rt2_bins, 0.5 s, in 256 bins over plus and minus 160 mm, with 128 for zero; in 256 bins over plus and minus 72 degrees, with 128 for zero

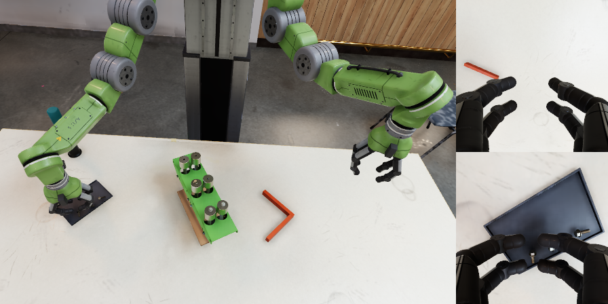R 523 -412 783, -7 -2 -100, -38 92 1, 13, tips 18 -15 131, 18 14 131, -18 14 131, -18 -15 131. L 499 440 1019, 0 0 -100, 35 94 0, 42, tips 18 29 147, 18 -29 147, -18 -29 146, -18 29 147. Base. Camera 970 25 1591, -66 4 -75, -2 100 7

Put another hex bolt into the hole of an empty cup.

0 128 128 126 128 128 128 228 128 128 128 128 128 128 128 128 128 128 128 128 128 128 128 128 128 128 171 128 128 128 128 128 128 128 128 128 128 128 128 128 128 128
